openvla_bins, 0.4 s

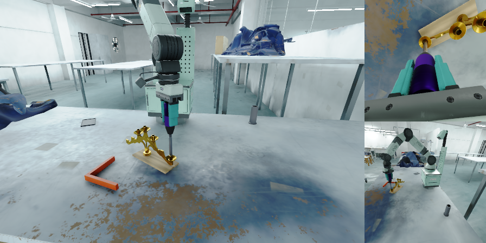R -42 -5 589, 0 93 36, -55 -30 78, 36. Camera 401, 0 -93 -36

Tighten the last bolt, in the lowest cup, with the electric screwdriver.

128 131 129 128 128 128 70
